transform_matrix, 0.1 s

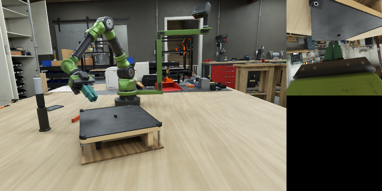R 433 -86 151, 53 62 -58, -78 62 -5, 6. Camera 1141 149 301, -98 -4 -20, -3 100 -3
matrix: -0.334 -0.780 0.530 0.433 -0.479 0.624 0.617 -0.086 -0.812 -0.048 -0.582 0.151; gripper: 0.006

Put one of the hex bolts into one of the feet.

matrix: -0.289 -0.879 0.379 0.451 -0.620 0.473 0.626 -0.079 -0.729 -0.054 -0.682 0.154; gripper: 0.000
